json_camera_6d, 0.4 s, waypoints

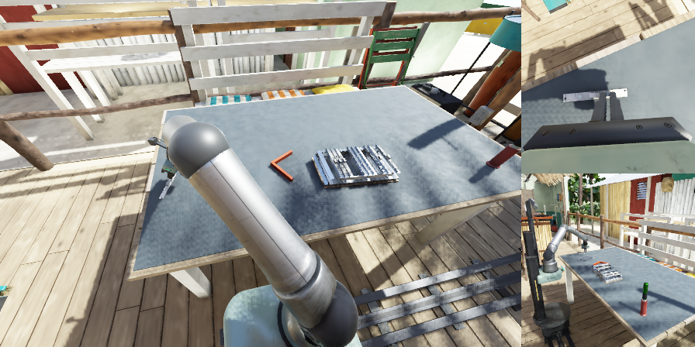R -368 5 796, -46 55 69, 12 -74 67, 6. Base. Camera 630, 0 -67 -74
{"arm": {"position": [-0.368, 0.005, 0.796], "rotation": [-0.879, -0.391, -0.273, 0.120, -0.735, 0.667], "gripper": 0.006}, "base": [0.000, 0.000, 0.000]}

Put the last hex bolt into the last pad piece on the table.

{"arm": {"position": [-0.368, 0.010, 0.802], "rotation": [-0.875, -0.395, -0.279, 0.119, -0.736, 0.667], "gripper": 0.003}, "base": [0.000, 0.000, 0.000]}
